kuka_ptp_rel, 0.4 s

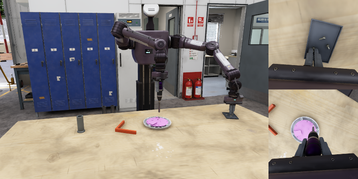R joints 107 17 -117 93 -67 15 136, 487 -54 978, 0 0 -100, -50 86 0, 34. L joints 78 49 -124 53 -49 17 -91, 508 488 775, 0 0 -100, -24 -97 0, 3. Torso joints 786. Base. Camera 1615 -442 1273, -95 18 -24, 19 98 -2

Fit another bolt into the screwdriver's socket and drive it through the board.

R: PTP_REL {A1 1.36, A2 -0.23, A3 0.89, A4 0.20, A5 -1.07, A6 1.27, A7 0.38}
R: GRIP(0.0)
L: PTP_REL {A1 2.55, A2 2.23, A3 0.21, A4 3.84, A5 -1.43, A6 -1.18, A7 -0.34}
L: GRIP(0.0)
SET_torso({t1 2.5})
